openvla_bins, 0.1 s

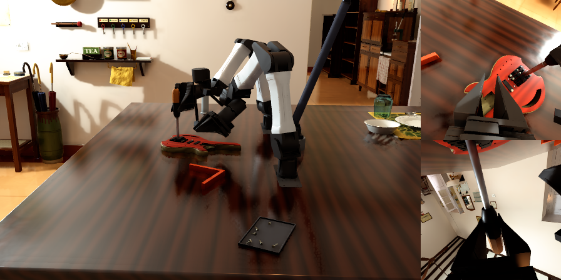R -133 -117 1645, -53 28 -80, 84 13 -52, 29. L -50 -44 1579, -74 67 -5, -30 -26 92, 24. Camera 1262, 1 -96 -28

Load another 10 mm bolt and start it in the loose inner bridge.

128 127 128 128 128 128 65 128 128 128 128 128 128 81
